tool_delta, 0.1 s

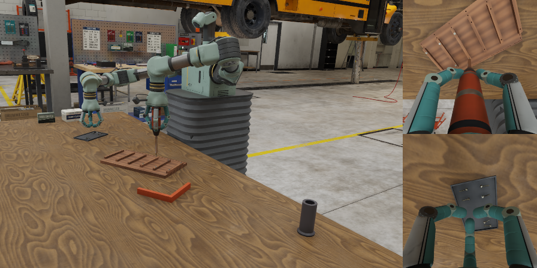R -549 457 1715, 0 100 1, 38 1 -93, 14, tips 0 -15 133, 13 8 133, -13 7 132. L -169 350 1348, -1 100 0, -89 -1 45, 25, tips 0 21 145, 18 -10 145, -18 -10 145. Base. Camera 502, 1 27 96, 100 -4 0

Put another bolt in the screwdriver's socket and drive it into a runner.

R500500500500500500501t500500500i500500500m500500500 L500500501500500500485t501473484i464520470m537518471
